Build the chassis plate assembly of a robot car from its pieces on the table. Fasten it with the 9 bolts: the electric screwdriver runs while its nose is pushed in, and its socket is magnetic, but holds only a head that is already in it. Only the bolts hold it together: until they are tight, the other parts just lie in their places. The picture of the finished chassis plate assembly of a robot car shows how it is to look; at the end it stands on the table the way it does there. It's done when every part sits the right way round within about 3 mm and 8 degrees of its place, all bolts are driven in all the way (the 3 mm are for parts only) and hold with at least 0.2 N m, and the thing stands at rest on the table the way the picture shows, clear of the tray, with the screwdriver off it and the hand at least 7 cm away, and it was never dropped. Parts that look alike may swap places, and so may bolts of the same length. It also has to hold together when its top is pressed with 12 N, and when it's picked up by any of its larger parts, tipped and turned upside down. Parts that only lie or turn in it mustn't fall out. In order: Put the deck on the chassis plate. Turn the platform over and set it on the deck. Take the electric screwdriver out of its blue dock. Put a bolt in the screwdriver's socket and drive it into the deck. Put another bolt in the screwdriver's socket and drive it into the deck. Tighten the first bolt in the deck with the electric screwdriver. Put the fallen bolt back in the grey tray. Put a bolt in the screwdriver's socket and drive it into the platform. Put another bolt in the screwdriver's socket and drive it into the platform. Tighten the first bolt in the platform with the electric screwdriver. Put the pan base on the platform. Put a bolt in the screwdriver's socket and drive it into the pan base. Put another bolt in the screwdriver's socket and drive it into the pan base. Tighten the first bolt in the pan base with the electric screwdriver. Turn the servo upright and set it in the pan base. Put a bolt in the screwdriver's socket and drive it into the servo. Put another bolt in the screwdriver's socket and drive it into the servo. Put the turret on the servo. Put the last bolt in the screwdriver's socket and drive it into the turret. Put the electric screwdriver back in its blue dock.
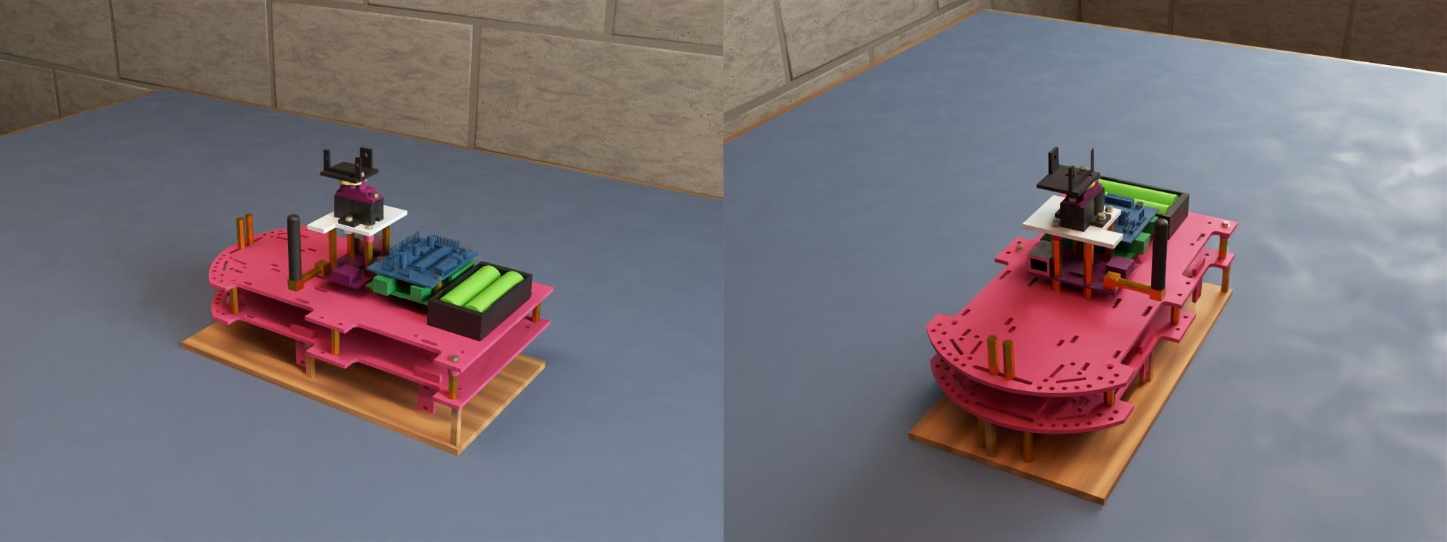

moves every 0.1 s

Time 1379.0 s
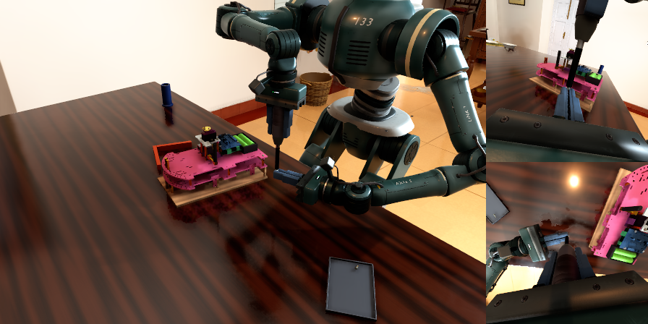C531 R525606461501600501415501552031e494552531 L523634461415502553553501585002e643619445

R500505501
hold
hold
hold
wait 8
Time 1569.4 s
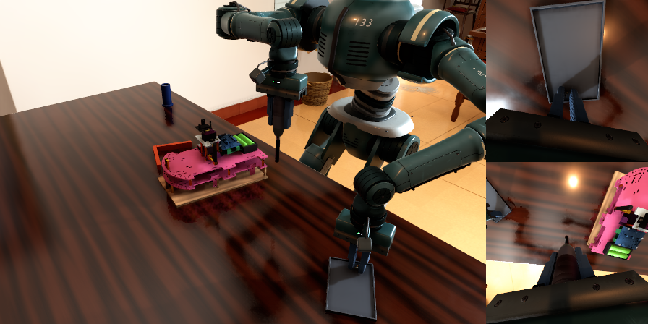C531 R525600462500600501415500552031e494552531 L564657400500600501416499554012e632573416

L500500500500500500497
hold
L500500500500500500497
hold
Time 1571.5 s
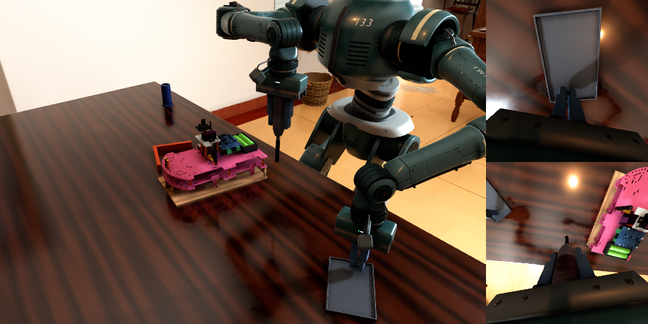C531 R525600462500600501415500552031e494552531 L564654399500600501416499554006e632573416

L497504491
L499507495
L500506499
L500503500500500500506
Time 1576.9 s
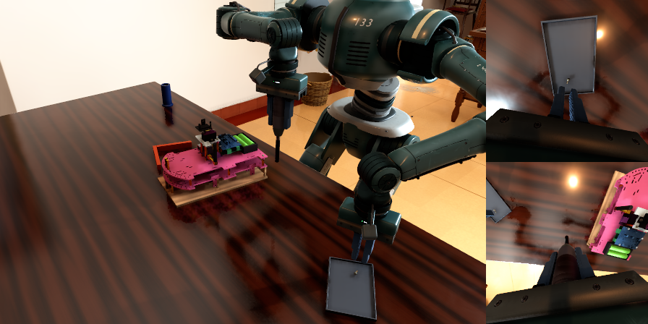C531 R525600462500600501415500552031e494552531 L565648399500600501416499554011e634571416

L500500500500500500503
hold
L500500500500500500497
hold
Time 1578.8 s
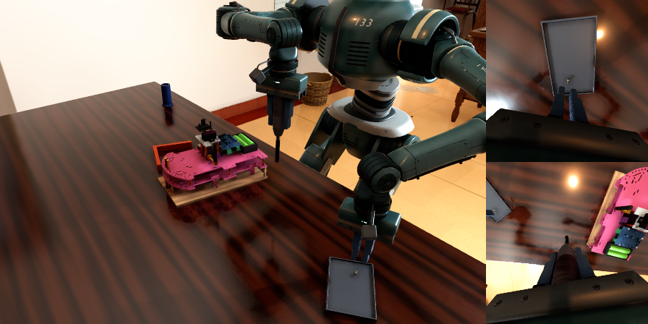C531 R525600462500600501415500552031e494552531 L564648399500600502416499554011e634571416

hold
L500500500500500500497
hold
hold
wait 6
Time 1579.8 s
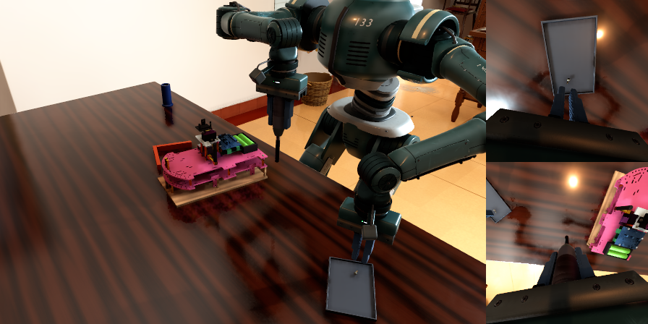C531 R525600462500600501415500552031e494552531 L565648399500600502416499554010e634571416

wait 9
L500505500
L500513501
L500518501
L500518500
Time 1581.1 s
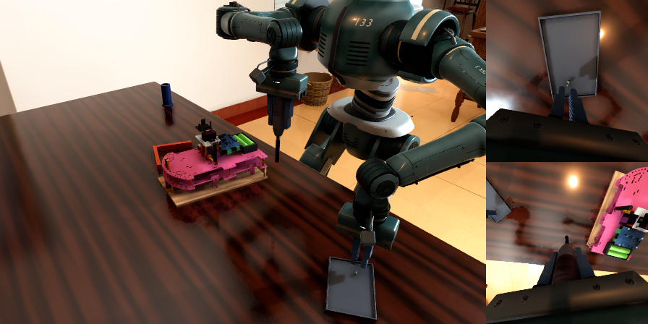C531 R525600462500600501415500552031e494552531 L565653399500600502416499554010e633572416

L500513500
L500508500
L500504500
hold
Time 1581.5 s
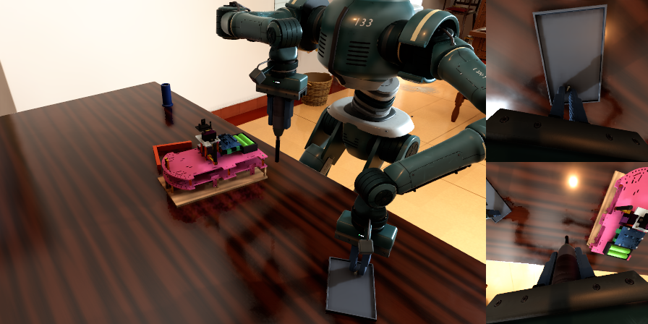C531 R525600462500600501415500552031e494552531 L565657399500600502416499554010e632574416

hold
L500500500500500500490
hold
hold
hold
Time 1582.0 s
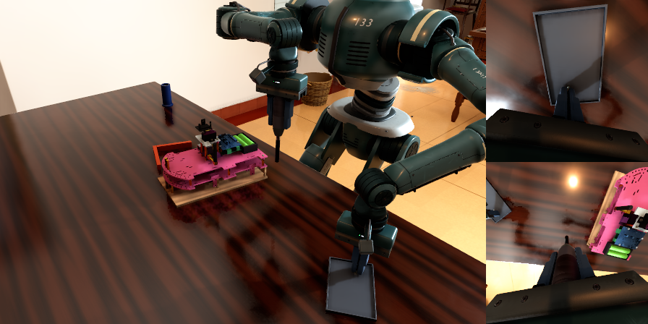C531 R525600462500600501415500552031e494552531 L565657399500600501416499554002e632574416

hold
hold
hold
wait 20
L500495500
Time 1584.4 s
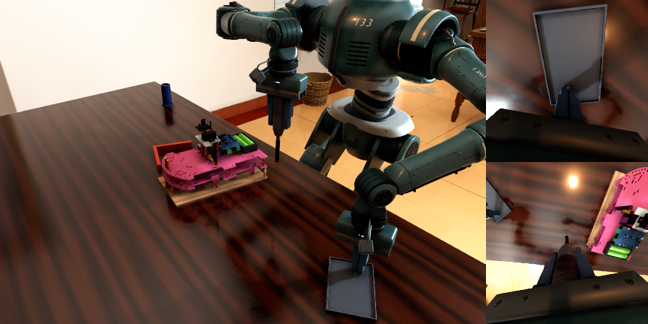C531 R525600462500600501415500552031e494552531 L565657399500600502416499554002e632574416

L500485500
L497476505501504503500
L491472515504511508500
L485477525507518514500
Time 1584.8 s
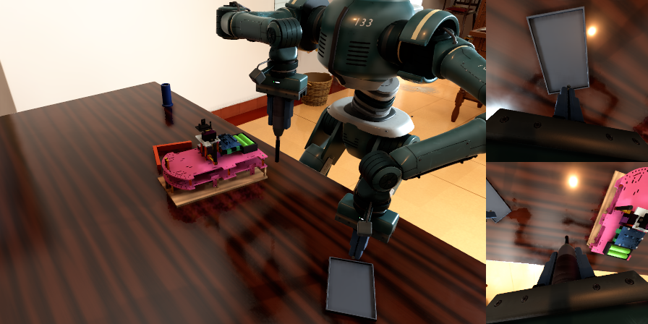C531 R525600462500600501415500552031e494552531 L562647403492600506423490562002e635571416

L481486532508523520500
L479494536507526523500
L478496537505526525500
L477495537504525526500e512502503
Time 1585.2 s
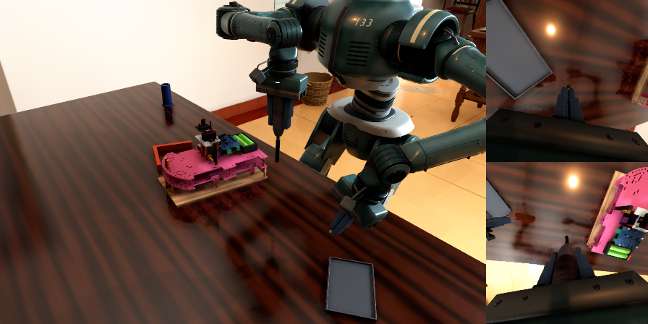C531 R525600462500600501415500552031e494552531 L553644418465591523459463584002e643572418

L478494536502524527500
L478493536500523529500
L478494537498522530500
L478493536496520530500
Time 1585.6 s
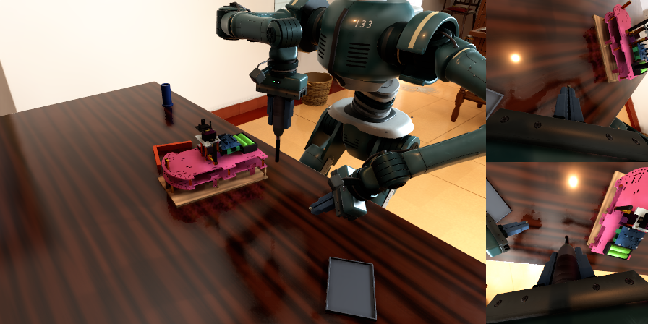C531 R525600462500600501415500552031e494553531 L543641434440571538507457590002e646574419

L479493536495518531500
L480493536494516533500
L480493536492514534500
L480492534491512532500
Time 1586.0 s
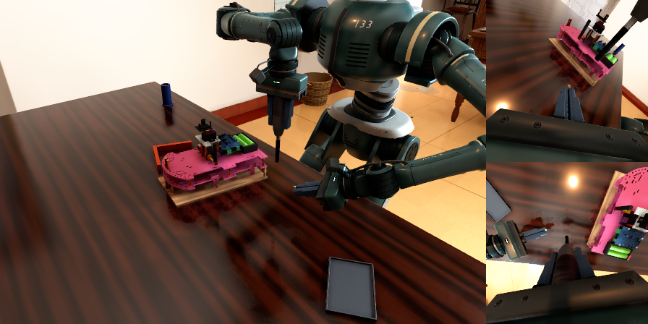C531 R525600462500600501415500552031e494553531 L535638449423542548543479588002e647585422

L482492530492509528500
L483493524494505522500
L483493520496503515500
L484494515497502508500
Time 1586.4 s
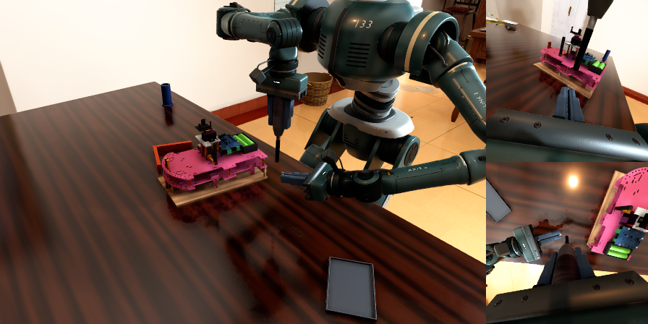C531 R525600462500600501415500552031e494553531 L527635459417523552553499585002e645599428

L487495511
L491496506
hold
hold
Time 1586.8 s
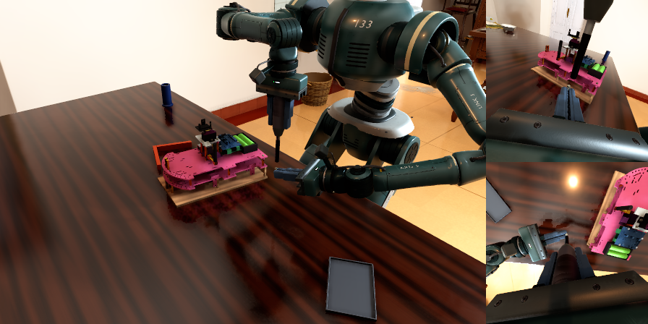C531 R525600462500600501415500552031e494553531 L524634461417522552553501585002e641601427

hold
hold
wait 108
R500502499
R500507498
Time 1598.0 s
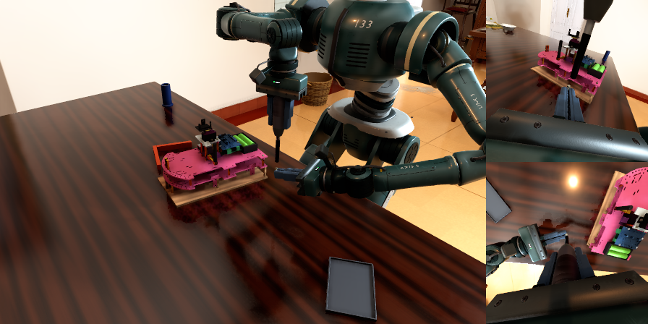C531 R525601462500600501415500552031e494553531 L524634461417522552553501585002e641601427

R500511498
R500512499
R500510500
R500508500
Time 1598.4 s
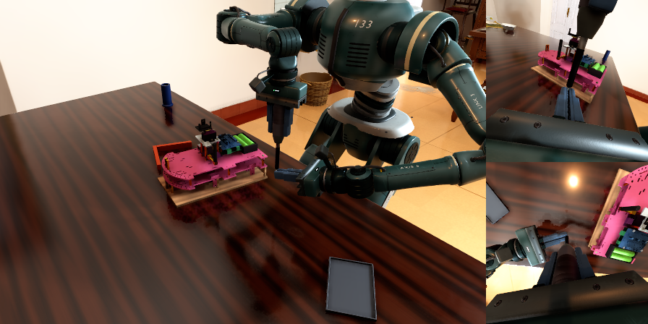C531 R525605461501600501415500552031e494555531 L524635461418523552553500585002e641601427

R499507500
hold
R500503500
hold
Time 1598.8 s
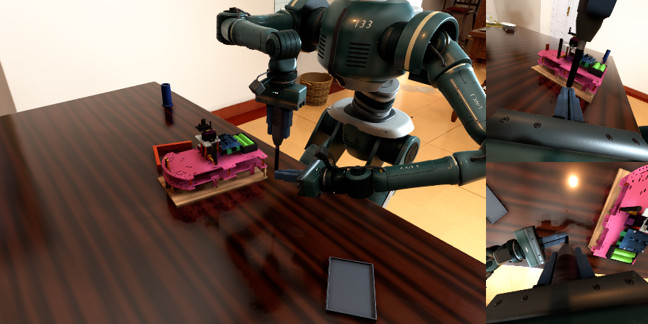C531 R525606461500600501415499552030e494556531 L524635461418523552553501585001e641601427

R501504500
hold
R500504500
hold
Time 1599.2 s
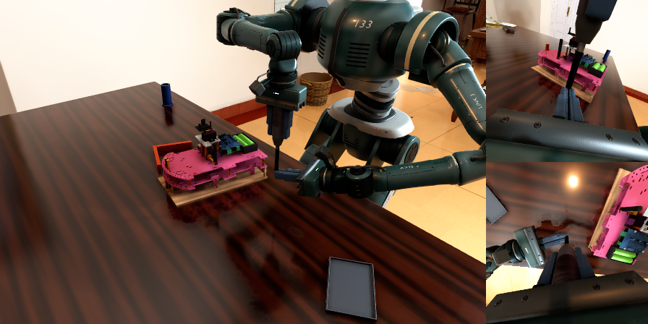C531 R525607461500600501415500552031e494556531 L524634461418523552553501585001e641601427

R500504500
R501504500
hold
R502504500
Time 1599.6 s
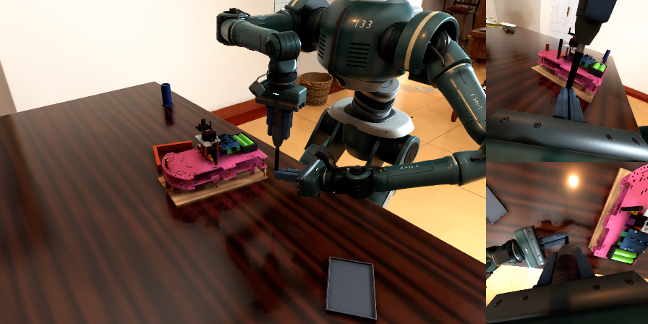C531 R525607461500600501415500552031e494556531 L524635461418523552553501585002e641601427

hold
hold
hold
hold
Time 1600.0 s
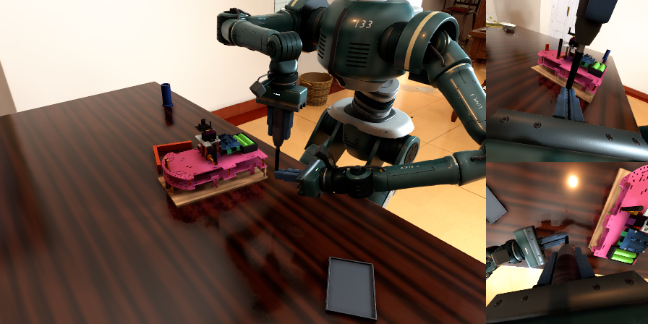C531 R525607461500600501415499552031e494556530 L524635461418523552553501585002e641601427

hold
hold
hold
hold
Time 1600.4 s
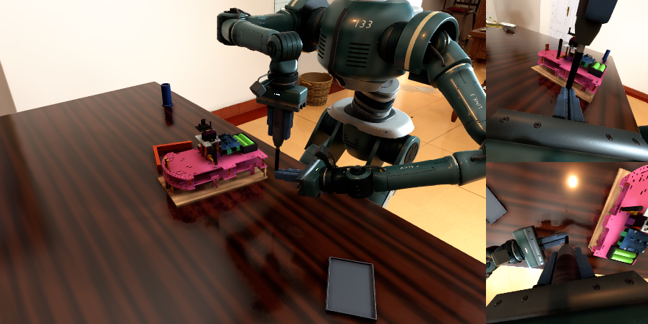C531 R525607461500600501415499552031e494556530 L524635461418523552553501585002e641601427

hold
R501502500
R501500499
R501499500
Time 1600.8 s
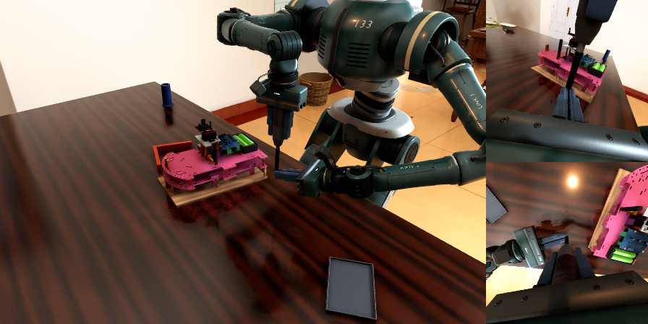C531 R525606461500600501415499552031e494556530 L524634461418523552553501585002e641601427

hold
hold
hold
hold
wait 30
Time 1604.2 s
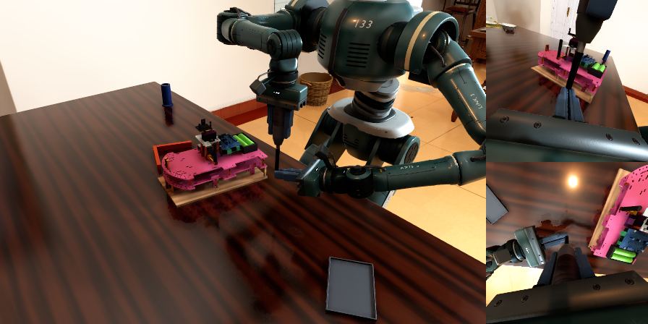C531 R525606461500600501415499552031e494556530 L524634461418523552553501585002e641601427

hold
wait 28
L499499500500500501514
R501501500 L499499500500500501508
R501500500
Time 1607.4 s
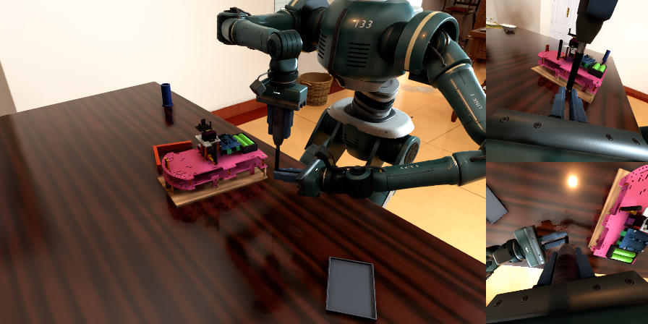C531 R525606461500600501415499552031e494556530 L524634461417523552553501585009e641601427

R501499499 L500499501501500500500
R501498499
R500496500
R499491501 L502500499
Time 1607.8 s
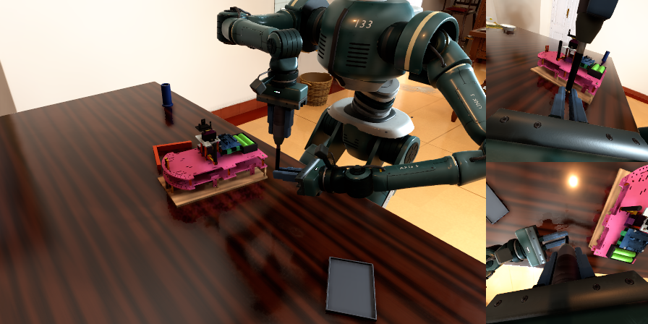C531 R525605461500600501415500552031e494555530 L524634461417522552553501585009e641601427

R496480502 L508499495
R493470504 L515496490499499498500
R486463510 L518488484498498492500
R479460515 L518481480496496486500
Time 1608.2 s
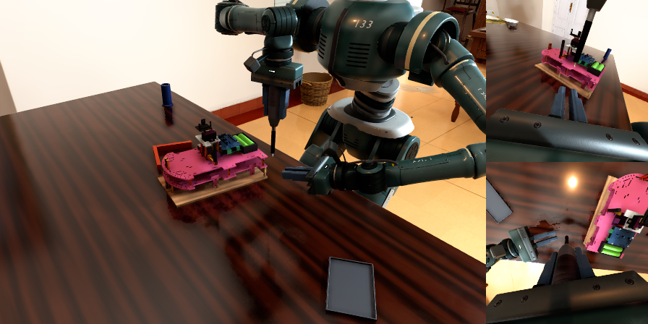C531 R521592464500600501415500552031e493550533 L530630456418530550551498586009e646595425

R476465517 L515478479495495482500
R477471516 L511478480496494481500e505455489
R475476517e491485520 L510477480496493481500
R469480521e489482526 L511476479495491479500
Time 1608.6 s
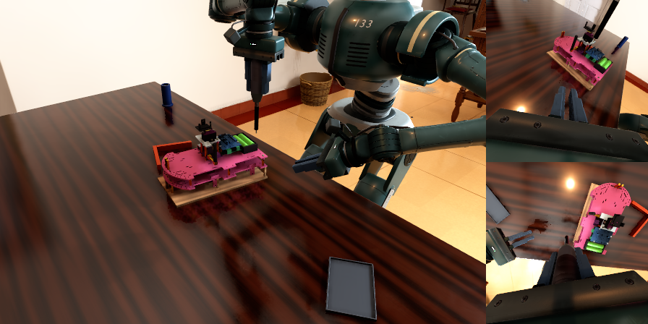C531 R510580472500600501415500552031e489543541 L535620448426555539542491590009e649575420

R463485525 L512474477493489477500
R459490527 L512471475492488476500
R458497528 L513471474492488476500
R459499528 L514470474492488478500
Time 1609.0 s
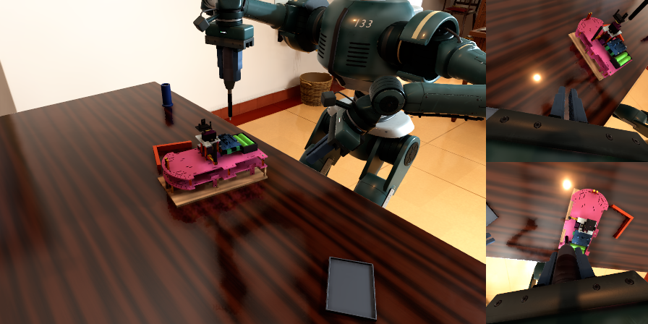C531 R492577483501600501415500552031e482541555 L541608437444581520522492597009e647566419

R462500526e491496530 L514472477492488479500
R467502522e495493526 L512475481493490482500
R475504517 L509479485494492486500e482488495
R487508509 L506485489496494490500
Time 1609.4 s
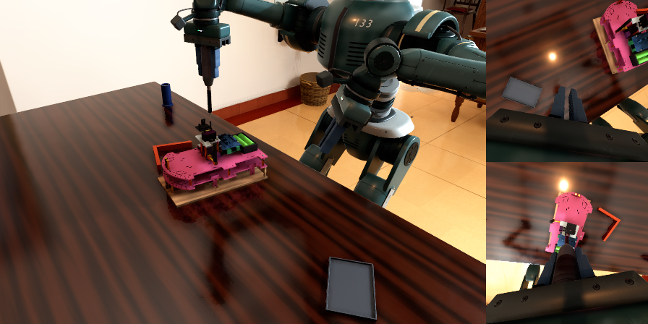C531 R480578492501600501415500552031e479540566 L546597429463593504506498600009e640561416

R497509502 L504491494497496494500
R500507500 L502497498
hold
hold
hold
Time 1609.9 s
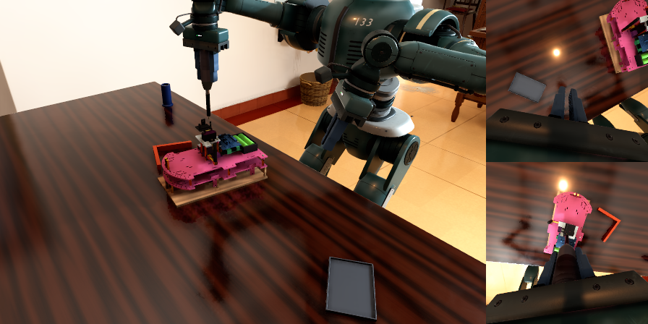C531 R479581492500600501415500552031e478541567 L546596428467594502504500600009e638560416

hold
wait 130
R500502500
R500505500
R500506500
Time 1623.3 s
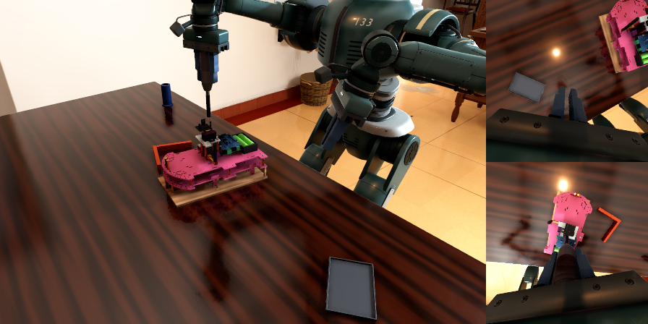C531 R479582492500600501415500552031e478541567 L546596428467594502504500600009e638560416

R500506499
R501506500
R501505500
R500503500
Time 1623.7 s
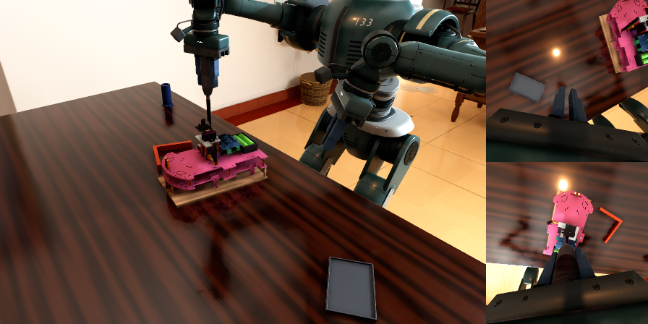C531 R480585492500600501415500552031e478543567 L546596428467594502504500600009e638560416

R500502500
R500502500
hold
R500501500
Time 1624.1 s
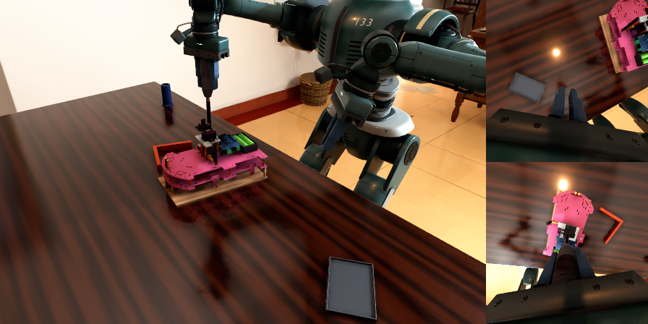C531 R479586492500600501415500552031e478543567 L546596428467594502504500600009e638560416

R500501500
R500501500
R500501500
R500501500
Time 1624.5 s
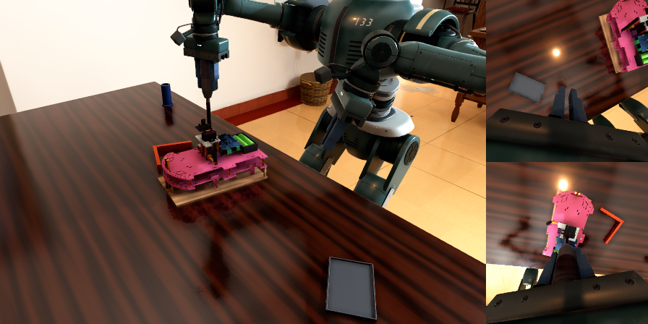C531 R479587492500600501415500552031e478544567 L546596428467594502504500600009e638560416

R500501500
R500501500
R500501500
R500501500
